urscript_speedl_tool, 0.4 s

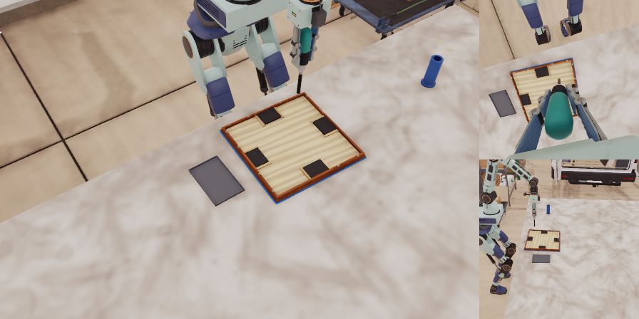R 164 859 1063, -1 100 1, 83 0 55, 35. Base. Camera 1099, -1 78 63, 100 1 0

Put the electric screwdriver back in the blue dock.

speedl(in_tool([-0.053, 0.224, -0.026, 0.00, 0.00, 0.00]), a=5)
rq_move(254)
set_base([0.000, 0.000, 0.000])
